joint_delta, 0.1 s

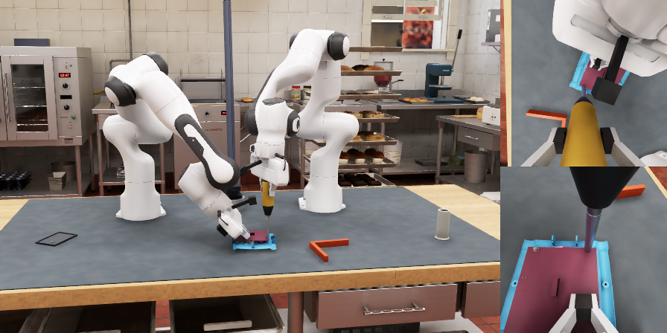R joints -11 43 49 127 112 7 -172, 457 -12 42, 9 69 -72, 99 -11 1, 0. L joints 26 6 10 136 1 37 -40, 472 55 189, 1 -5 -100, -96 -27 0, 37. Camera 2123 -259 612, -97 15 -20, 15 99 0

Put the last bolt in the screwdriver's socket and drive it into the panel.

R502501497499501501498501 L499500500505502492497490
